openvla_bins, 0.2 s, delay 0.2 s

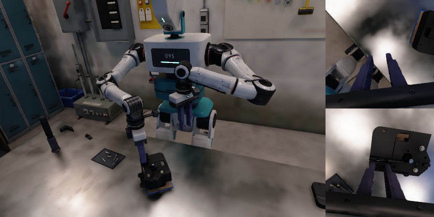R -86 212 889, 10 87 48, 26 44 -86, 22. L 103 74 931, 9 87 48, -80 34 -48, 31. Base. Camera 703, -9 -87 -48

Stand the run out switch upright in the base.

128 128 128 129 128 128 72 128 128 128 128 128 128 62 128 128 128
